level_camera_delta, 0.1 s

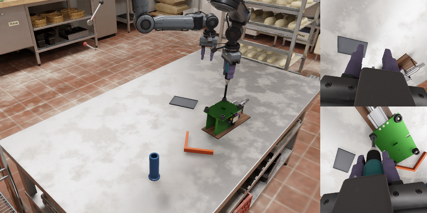R 337 593 1244, 1 100 1, 26 1 -96, 34. L 274 615 1508, 0 100 0, 95 0 -31, 40. Base. Camera 1616, 1 53 85, 100 -1 0

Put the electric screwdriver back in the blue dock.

R501483500499500501491 L500500500 B500500500
